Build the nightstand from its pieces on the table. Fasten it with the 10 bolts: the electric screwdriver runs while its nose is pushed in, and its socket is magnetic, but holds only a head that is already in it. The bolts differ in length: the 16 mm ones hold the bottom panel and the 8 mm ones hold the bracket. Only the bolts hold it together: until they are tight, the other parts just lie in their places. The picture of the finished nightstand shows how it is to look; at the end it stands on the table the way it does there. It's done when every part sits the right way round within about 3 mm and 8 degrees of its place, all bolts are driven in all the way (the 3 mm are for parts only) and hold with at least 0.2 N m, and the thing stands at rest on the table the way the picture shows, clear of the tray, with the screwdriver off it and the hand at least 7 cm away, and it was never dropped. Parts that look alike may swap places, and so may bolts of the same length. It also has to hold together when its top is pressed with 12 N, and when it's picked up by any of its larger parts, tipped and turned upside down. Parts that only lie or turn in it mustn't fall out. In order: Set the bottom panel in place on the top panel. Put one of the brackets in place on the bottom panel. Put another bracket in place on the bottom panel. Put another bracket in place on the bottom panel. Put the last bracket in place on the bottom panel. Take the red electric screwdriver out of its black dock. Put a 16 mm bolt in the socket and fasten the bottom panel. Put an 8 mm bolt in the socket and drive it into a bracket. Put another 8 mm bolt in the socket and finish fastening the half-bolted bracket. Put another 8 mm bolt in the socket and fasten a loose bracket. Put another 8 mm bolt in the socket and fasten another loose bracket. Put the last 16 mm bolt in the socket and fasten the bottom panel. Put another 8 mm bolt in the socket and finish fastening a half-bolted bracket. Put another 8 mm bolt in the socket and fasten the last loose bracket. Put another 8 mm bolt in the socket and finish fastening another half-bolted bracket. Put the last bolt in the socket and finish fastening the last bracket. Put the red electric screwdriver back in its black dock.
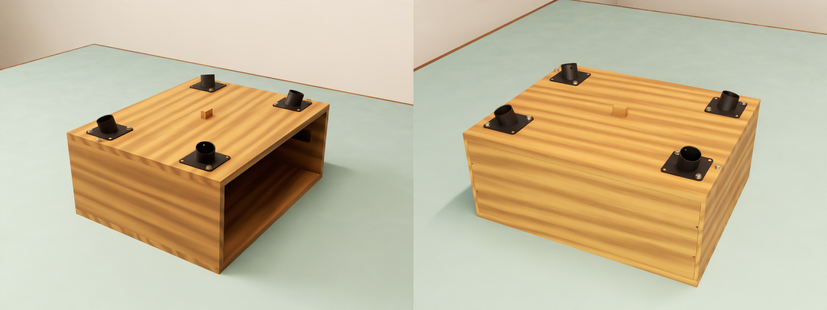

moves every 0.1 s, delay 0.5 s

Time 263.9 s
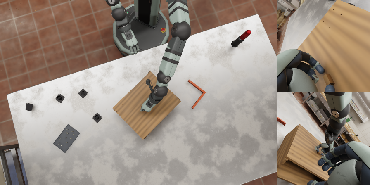C581 R499783352511596476540473413030t512518605i518560605m503561605r490561602e439709430 L515818279505600505566493575015t514480590i514441592m506464562r492466555e553743358

hold
hold
hold
hold
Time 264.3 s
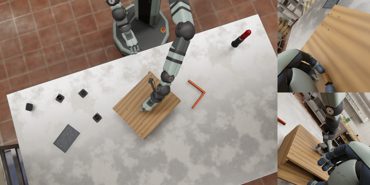C581 R499783352511596476540473413030t512518605i518560605m503561605r490561602e439709430 L515819279500600499571501570015t514480590i514441592m506464562r492466555e558743359

hold
hold
hold
hold
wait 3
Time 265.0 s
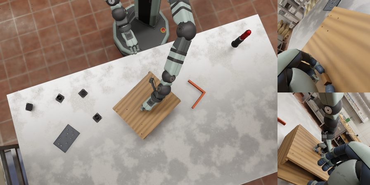C581 R499783352511596476540473413030t512518605i518560605m503561605r490561602e439709430 L515819280498600498572503569015t514480590i514441592m506464562r492466555e559744359

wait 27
L500500501
hold
hold
hold
hold
hold
hold
hold
hold
hold
hold
hold
hold
hold
hold
hold
hold
hold
hold
hold
hold
Li500502499
Lt501496501i501505500
hold
Lt500496500i500505500
Lt500497500i501505500
Li501505500
Lt500498500i500500499
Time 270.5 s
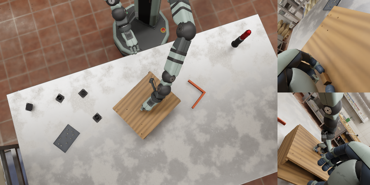C581 R499783352511596476540473413030t512518605i518560605m503561605r490561602e439709430 L515820280498600498572503569015t514480590i514441592m506464562r492466555e559744359

Lt500499499i500503498
Lt500495497i501507496m500500498r500500498
Lt501492496i502511495m500500497
Lt501492496r500500497
